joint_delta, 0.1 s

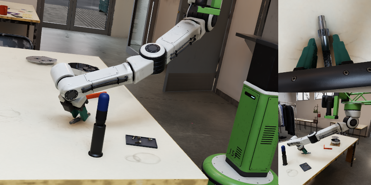R joints -44 63 85 36 -94 -102 -38, 814 119 24, -43 -44 -79, -72 70 1, 34. Torso joints 418. Base. Camera 1086 1523 553, -32 -91 -27, -94 28 17

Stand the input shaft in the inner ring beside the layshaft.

R502499500496501502503500
